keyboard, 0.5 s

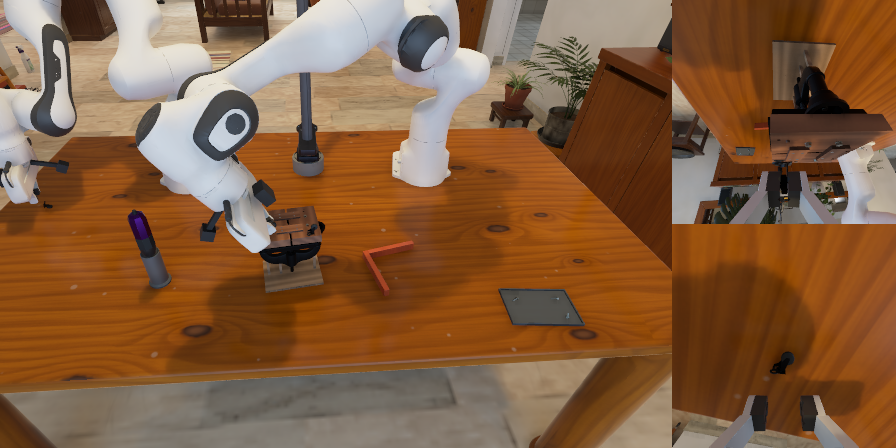R -815 622 885, 0 100 0, 41 0 -91, 27. L -126 484 597, 52 83 19, -28 -5 96, 6. Camera 669, 1 63 78, 100 -1 0

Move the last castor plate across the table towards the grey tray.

R> f3 w2 L> a1 f9 w1 e1 x2
